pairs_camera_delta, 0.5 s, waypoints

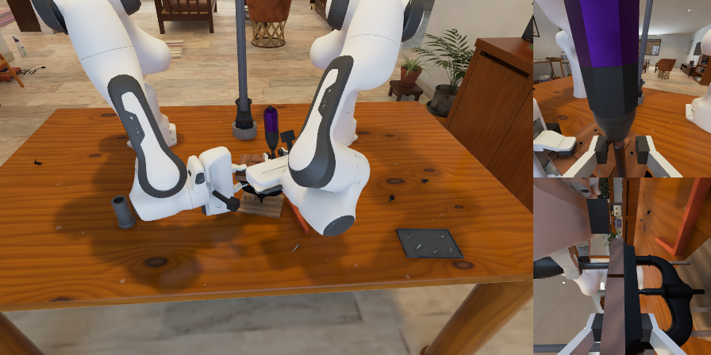R -66 -4 858, 89 -28 37, -1 78 63, 34. L 22 -59 819, -44 -56 71, 90 -29 32, 28. Camera 669, 1 -78 -63

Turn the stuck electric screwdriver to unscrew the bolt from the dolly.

R: position x=-1 y=+0 z=+0 rotation rx=-0.2 ry=+0.0 rz=+0.0 grip=-34 | L: position x=-1 y=+0 z=+0 rotation rx=+0.6 ry=+0.0 rz=+0.1 grip=-28
